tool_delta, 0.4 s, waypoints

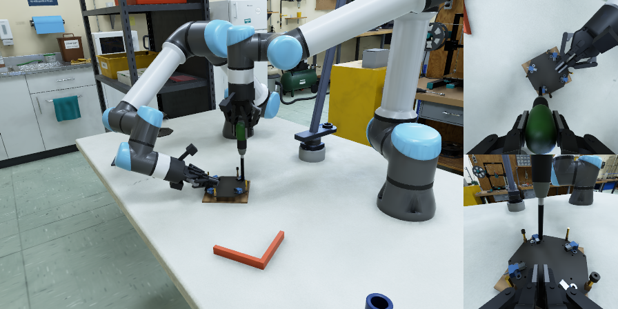R -91 491 975, 86 45 24, 25 4 -97, 6. L 15 329 993, -2 100 6, -83 -5 56, 36. Camera 1295, -2 38 92, 100 5 0

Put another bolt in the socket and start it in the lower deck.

R494500505501499501502 L500500495500500500490
